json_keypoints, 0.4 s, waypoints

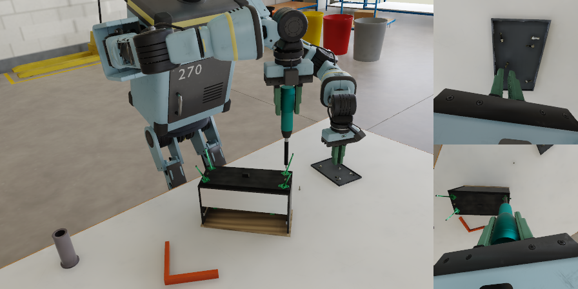R 547 -47 337, 2 -1 -100, 58 82 0, 36. L 492 268 30, 0 0 -100, -40 -92 0, 10. Base. Camera 1143 -685 716, -72 50 -48, 60 80 -7
{"right": {"points": [544.2, -44.8, 457.0, 530.3, -69.6, 337.1, 562.9, -23.5, 337.1]}, "left": {"points": [491.9, 268.5, 150.1, 485.7, 254.3, 30.1, 497.9, 282.1, 30.0]}, "base": [0.0, 0.0, 0.000]}

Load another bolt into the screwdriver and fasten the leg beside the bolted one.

{"right": {"points": [544.2, -44.5, 444.2, 540.9, -54.3, 324.2, 552.5, -38.0, 324.2]}, "left": {"points": [495.8, 268.2, 135.2, 489.3, 254.1, 15.2, 502.3, 281.6, 15.1]}}
